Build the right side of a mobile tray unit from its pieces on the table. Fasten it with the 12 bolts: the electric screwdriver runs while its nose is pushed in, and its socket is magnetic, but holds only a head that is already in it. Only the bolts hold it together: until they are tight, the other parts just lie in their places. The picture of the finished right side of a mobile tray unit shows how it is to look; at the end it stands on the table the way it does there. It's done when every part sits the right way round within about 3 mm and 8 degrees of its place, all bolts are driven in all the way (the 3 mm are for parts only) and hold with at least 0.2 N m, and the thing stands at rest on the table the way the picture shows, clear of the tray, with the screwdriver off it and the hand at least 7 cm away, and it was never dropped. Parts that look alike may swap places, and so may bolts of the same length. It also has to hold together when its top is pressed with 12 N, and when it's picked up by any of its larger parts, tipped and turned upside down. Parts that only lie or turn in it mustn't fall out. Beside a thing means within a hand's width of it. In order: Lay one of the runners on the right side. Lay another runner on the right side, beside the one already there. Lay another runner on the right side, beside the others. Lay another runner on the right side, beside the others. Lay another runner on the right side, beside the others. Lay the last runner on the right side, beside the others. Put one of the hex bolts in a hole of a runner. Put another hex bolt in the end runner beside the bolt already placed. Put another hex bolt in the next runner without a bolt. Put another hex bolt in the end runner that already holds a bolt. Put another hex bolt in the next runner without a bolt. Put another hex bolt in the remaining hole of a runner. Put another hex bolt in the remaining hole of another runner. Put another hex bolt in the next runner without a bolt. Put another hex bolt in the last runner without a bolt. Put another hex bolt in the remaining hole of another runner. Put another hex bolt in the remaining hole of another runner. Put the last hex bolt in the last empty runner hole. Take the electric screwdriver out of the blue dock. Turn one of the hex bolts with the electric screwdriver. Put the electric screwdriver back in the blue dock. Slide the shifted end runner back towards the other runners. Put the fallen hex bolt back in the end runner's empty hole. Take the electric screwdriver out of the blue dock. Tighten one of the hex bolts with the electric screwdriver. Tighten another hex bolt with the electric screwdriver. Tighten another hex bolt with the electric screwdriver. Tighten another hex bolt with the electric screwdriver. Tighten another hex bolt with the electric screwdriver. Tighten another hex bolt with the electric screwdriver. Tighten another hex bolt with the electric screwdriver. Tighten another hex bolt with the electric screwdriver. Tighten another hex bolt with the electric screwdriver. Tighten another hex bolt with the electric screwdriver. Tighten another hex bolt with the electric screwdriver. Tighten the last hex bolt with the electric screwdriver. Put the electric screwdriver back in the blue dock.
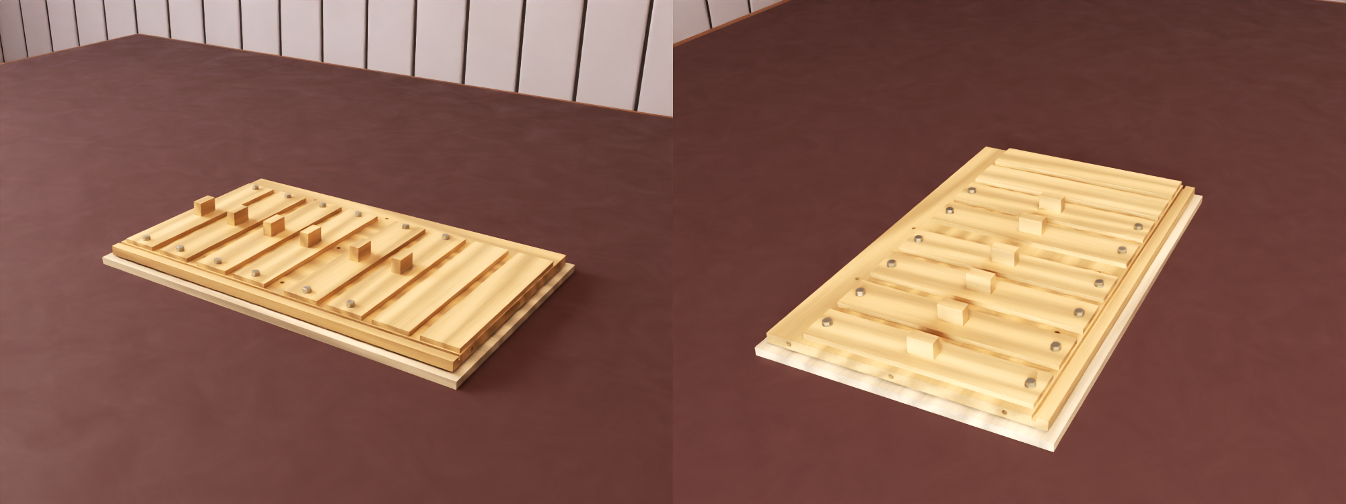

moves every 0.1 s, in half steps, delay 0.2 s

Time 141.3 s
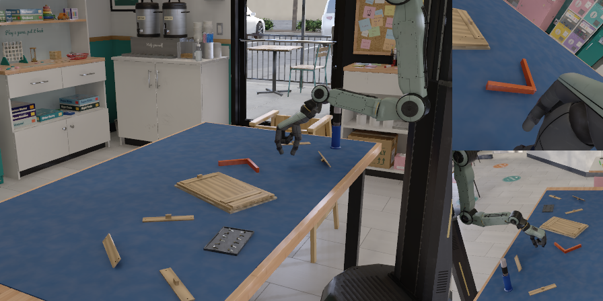C517 R562645734496599491405499532012t519534649i521579650m508552590r486548580e663592685

R572508543505482497500
R572510543505482497500
R574512542505480496500
R573512541503480496500
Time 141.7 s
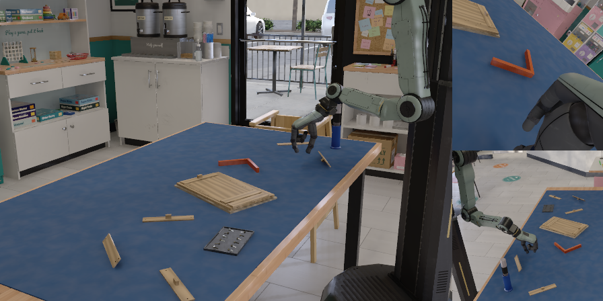C517 R578646743497600494402498517012t519534649i521579650m508552590r486548580e662591677

R565512538503482496500
R556512533503484496500
R543508526503488496500
R529506515
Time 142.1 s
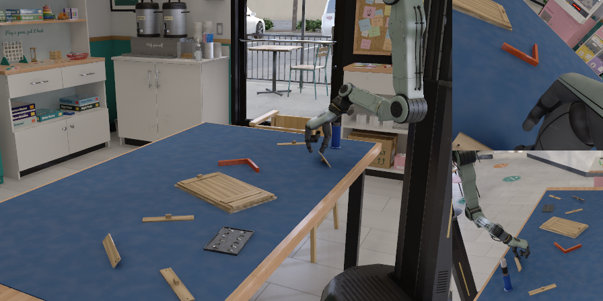C517 R593648751498600496400498503012t519534649i521579650m508552590r486548580e656592676

R514504507501498497500
R504500503501498497500
R500500500
hold
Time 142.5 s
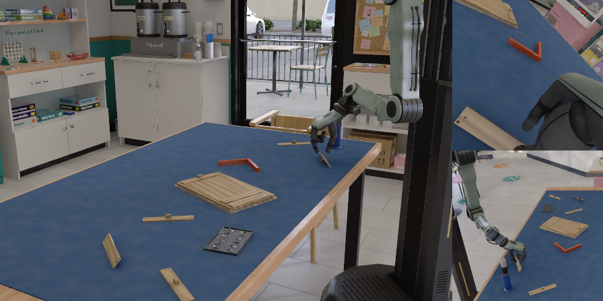C517 R599649754498600497400498499012t519534649i521579650m508552590r486548580e653592677

hold
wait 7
R500502500
R502510504
R501518506499500498500
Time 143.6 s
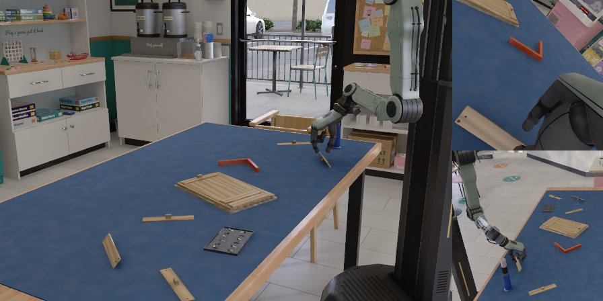C517 R599649754499600497400499498012t519534649i521579650m508552590r486548580e653592678

R502522504
R503520501t500504500i500497500
R504514498t500503500
R504506498t501506499i501495499m500500499r500500499
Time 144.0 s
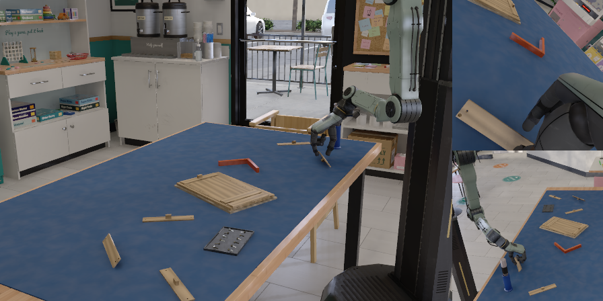C517 R599653755500600497400500498012t519534649i521579650m508552590r486548580e652593679

R504502500t501509498i501491498m500500496r500500496
R507500501t501511497i501490497
R507500501m500500496r500500496
R507500501t500505499i500496499m500500496r500500497
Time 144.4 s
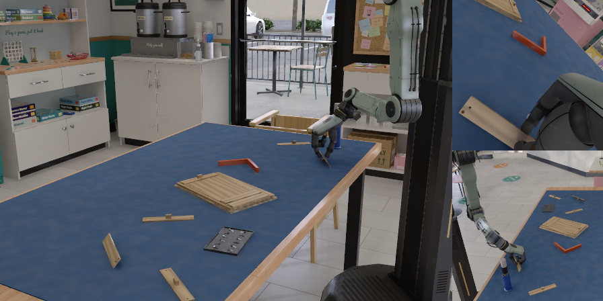C517 R600655755500600497400500498000t520542648i522570649m508552587r486548577e652592678

R507500501m500500496r500500497
R506500499m500500496r500501497
R509500500t500504499i500496499m500500496r500501497
R513502500i501496499m500500496r500501497
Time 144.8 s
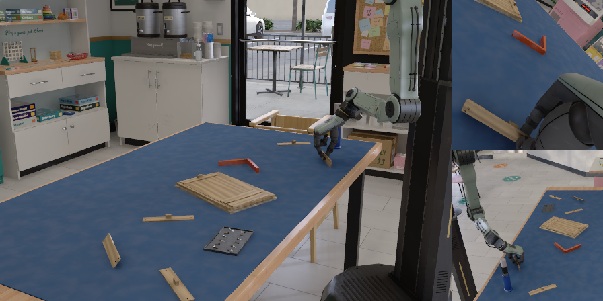C517 R602655755500600497400500498000t520547647i522567648m508553582r486548573e652592678

R516502501m500500497r500501497
R516502501t500503499i500497499
R514504502t500501500i500499500m500500501r500500501
R512506501t500501500i499500500m500500502r500499502
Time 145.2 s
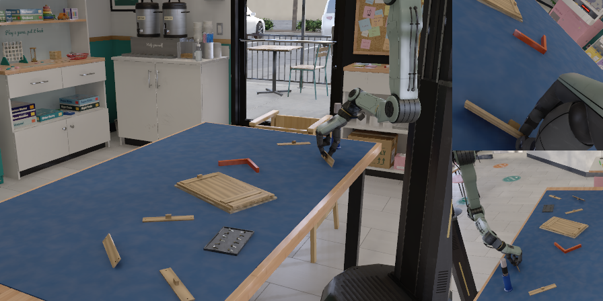C517 R605655755500600497400499498000t520547647i522566648m508553578r486550569e651592677

R504508500t500500499i500501500
R500510500t500502499i500499499
R500508500
R499506498t501500500i500501500
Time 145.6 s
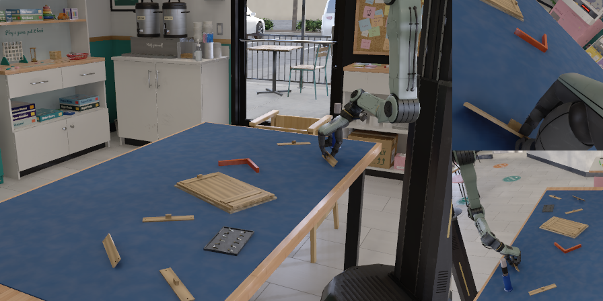C517 R606656755500600497400500498000t519544647i522568649m508553579r486549571e651592677

Rt501495500i499506501m500500501r500500501
R502504499t501496500i499505501m500500503r500500503
R504500500t500492500i499509501m500499504r500500504
R504496500t499497500i499505500m500499504r500499504
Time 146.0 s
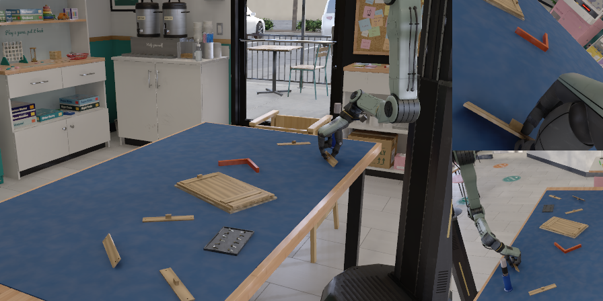C517 R606657755500600497400500498002t520541648i521572649m508553580r486549572e651592677

R502488499t499494501i499506501m500499504r500499504
R500480500t500496501m500500503r500500504
R498474501t500493501i499506501m500500503
R498474496501500502500t501500500i500499500m500500503
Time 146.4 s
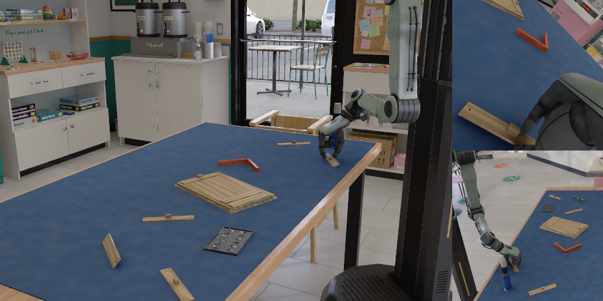C517 R607655755500600497400500498011t519535648i520579650m508551586r486548577e651592677

R500482487499510507500t500501500m500501502r500500501
R502488481499518512500t500504500m499501502
R502494477497520512500t500504500i501496500
R503498479499520512500i500496499m500501500
